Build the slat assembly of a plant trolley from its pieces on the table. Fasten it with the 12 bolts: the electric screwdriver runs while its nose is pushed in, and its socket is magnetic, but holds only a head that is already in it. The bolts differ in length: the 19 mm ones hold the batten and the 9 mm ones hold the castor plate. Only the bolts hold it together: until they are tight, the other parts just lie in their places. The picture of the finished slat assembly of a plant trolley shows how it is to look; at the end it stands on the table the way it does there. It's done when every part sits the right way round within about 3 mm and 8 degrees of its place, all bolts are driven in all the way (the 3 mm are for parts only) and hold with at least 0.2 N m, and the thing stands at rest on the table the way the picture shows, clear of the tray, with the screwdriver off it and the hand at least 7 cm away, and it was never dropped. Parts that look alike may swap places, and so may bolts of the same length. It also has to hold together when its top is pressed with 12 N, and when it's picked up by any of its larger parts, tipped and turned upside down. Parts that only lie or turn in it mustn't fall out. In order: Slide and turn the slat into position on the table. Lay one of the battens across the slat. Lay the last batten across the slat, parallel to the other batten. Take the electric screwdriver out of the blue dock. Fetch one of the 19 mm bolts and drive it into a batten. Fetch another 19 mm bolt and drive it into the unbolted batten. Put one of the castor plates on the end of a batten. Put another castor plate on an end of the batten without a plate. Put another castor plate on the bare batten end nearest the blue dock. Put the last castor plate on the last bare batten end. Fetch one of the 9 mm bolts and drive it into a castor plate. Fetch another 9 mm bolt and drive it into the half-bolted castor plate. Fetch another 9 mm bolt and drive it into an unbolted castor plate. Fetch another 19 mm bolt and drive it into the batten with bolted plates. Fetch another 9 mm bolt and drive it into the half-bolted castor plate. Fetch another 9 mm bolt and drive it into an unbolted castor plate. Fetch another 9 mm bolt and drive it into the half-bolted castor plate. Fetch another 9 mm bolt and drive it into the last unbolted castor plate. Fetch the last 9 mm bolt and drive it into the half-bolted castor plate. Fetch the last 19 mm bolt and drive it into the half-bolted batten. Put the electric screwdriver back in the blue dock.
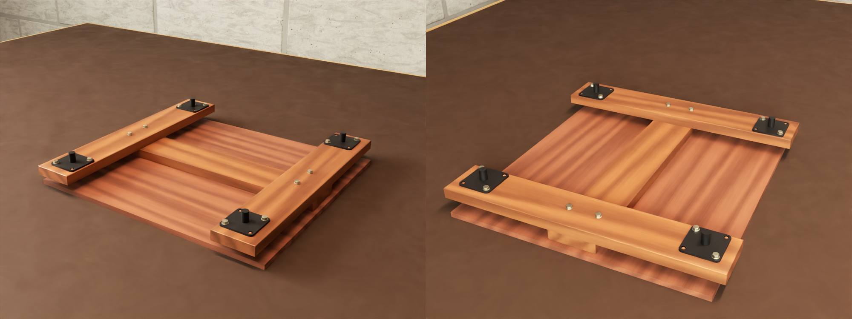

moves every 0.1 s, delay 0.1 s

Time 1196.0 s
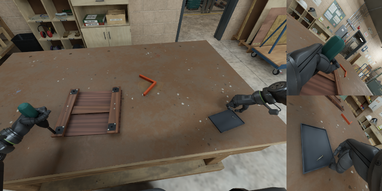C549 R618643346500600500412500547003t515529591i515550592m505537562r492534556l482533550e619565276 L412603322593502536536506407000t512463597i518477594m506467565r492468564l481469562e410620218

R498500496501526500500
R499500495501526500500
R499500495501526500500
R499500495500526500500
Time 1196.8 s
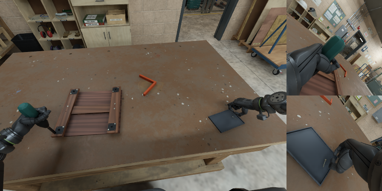C549 R618644344500600499451501587003t515529591i515550592m505537562r492534556l482533550e625560263 L412603322593502536536506407000t512463597i518478594m506467565r492468564l481469562e410620218

R499500496501526500500
R498501496500526501500
R498500496500526501500
R498500496500526500500
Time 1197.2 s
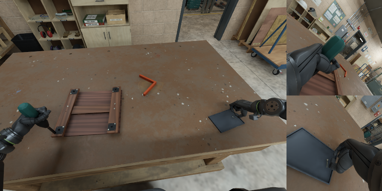C549 R619645343500600500478500598003t515529591i515550592m505537562r492534556l482533550e626558259 L412603322593502536536506407000t512463597i518478594m506467565r492468564l481469562e410620218

R498499496501527500500
R499499496501527499500
R499498497501527499500
R499499498501527499500 Li503516486
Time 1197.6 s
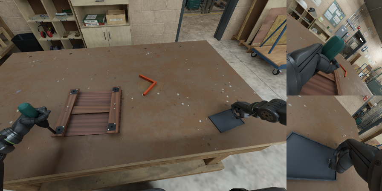C549 R618645341500600499506501600003t515529591i515550592m505537562r492534556l482533550e626558257 L412603322593502536536506407000t512463597i518478594m506467565r492468564l481469562e410620218

R499499497501527500500
R498499497501527500500
R498500496501527500500 Li504518483
R499500496500526499500
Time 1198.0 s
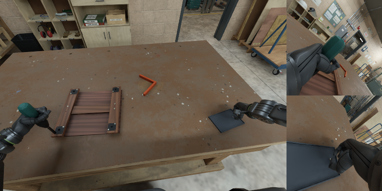C549 R618645340500600500535500594003t515529591i515550592m505537562r492534556l482533550e626558258 L412603322593502536536506407000t512463597i518477595m506467565r492468564l481469562e410620218

R499501496500525499500
R500501497500524499500
R499502497500521500500 Li503517484
R499503498500516500500
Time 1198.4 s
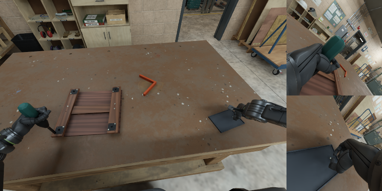C549 R619645339500600500559500581003t515529591i515550592m505537562r492534556l482533550e626559260 L412603322593502536536506407000t512463597i518477595m506467565r492468564l481469562e410620218

R498506498500511500500
R499509499
R499509499
hold
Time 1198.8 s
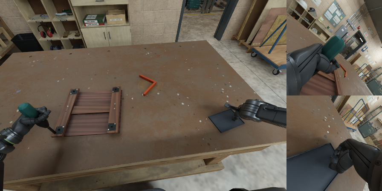C549 R619647339500600500570500571003t515529591i515550592m505537562r492534556l482533550e625560263 L412603322593502536536506407000t512463597i518477594m506467565r492468564l481469562e410620218

hold
hold
Rt500502500i500498500
Rt500502499i500498499m500500499r500500499
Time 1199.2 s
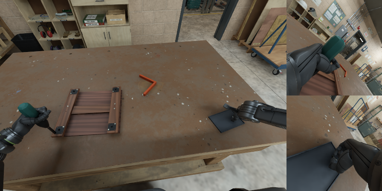C549 R619649339500600500571500570002t515529591i515550592m505537562r492534556l482533550e625561264 L413603322593502536536506407000t512463597i518478594m506467565r492468564l481469562e410620218

Ri500498499m500500498r500500498l500500499 Li503516485
R499500500i500498499m500500497r500500497l500500498
hold
Ri500499500m500500498r500500498l500501498
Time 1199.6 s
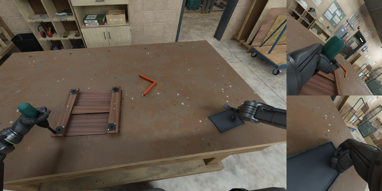C549 R619649338500600500571500570000t515531590i515548591m505537560r492534554l482533549e625561264 L412603322593502536536506407000t512463597i518478594m506467565r492468564l481469562e410620218

Rt500501500
hold
hold
Ri500499500 Li503516486
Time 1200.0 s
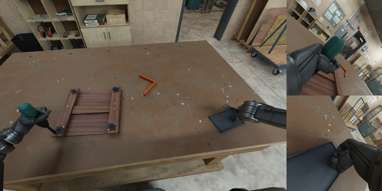C549 R619649339500600500571500570000t515531590i516547590m505537559r492534552l482534547e625561264 L412603322593502536536506407000t512463597i518478594m506467565r492468564l481469562e410620218

hold
R498499500500502500500
R497499500500504500500t500501500 Li504518483
R496499499500506500500e498498506
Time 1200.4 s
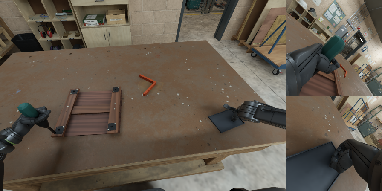C549 R619649339500600500571500570000t515531590i516546590m505537559r492534552l482534547e625561264 L412603322593502536536506407000t512463597i518477595m506467565r492468564l481469562e410620218

R496499499500507499500 Le502503501
R496499499500507499500i500499500e498499507 Li504517484
R496499500500507499500
R496499500500506500500
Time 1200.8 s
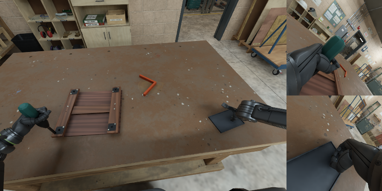C549 R618649338500600500576500565000t515532590i516546590m505537558r492534552l482534547e624561265 L412603322593502536536506407000t512463597i518477595m506467565r492468564l481469562e410620218

R497499500500506500500t500501500 Li503517485
R497499499500507500500
R497499499500507500500
R497499499500507500500i500499500 Li504518483
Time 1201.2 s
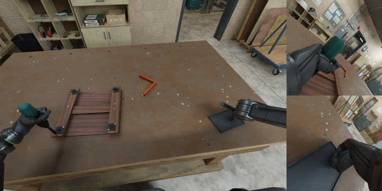C549 R617649338500600500580500560000t515533590i516546591m505537558r492534552l482534547e624561267 L412603322593502536536506407000t512463597i518476595m506467565r492468564l481469562e410620218

R497499499500507500500
R497499499500507500500
R497500500500506500500
hold
